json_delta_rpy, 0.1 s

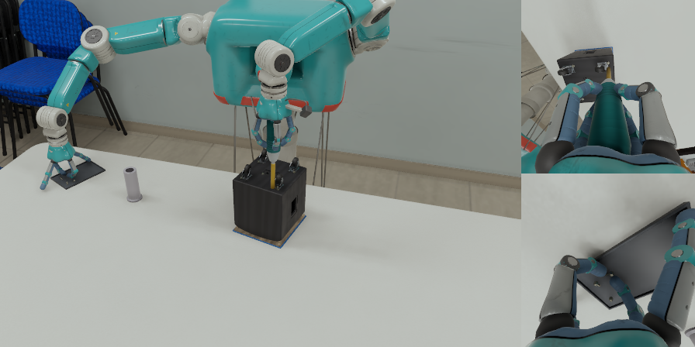R 331 -657 762, 0 0 -100, 33 94 0, 11, tips 0 -12 111, 96 0 108, 0 12 111, -95 0 110. L 512 69 1068, 1 0 -100, 93 38 1, 26, tips 0 20 122, 20 0 122, 0 -20 122, -21 0 122. Base. Camera 1589 264 1693, -82 -17 -55, -20 98 -1

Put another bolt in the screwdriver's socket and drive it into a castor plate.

{"right": {"position": {"x": -0.5, "y": -0.2, "z": -0.6}, "grip": 0.02, "thumb": {"thumb_x": 0.0, "thumb_y": 3.0, "thumb_z": -1.0}, "middle": {"middle_x": 0.0, "middle_y": -2.5, "middle_z": -0.1}}, "left": {"grip": 0.09}}
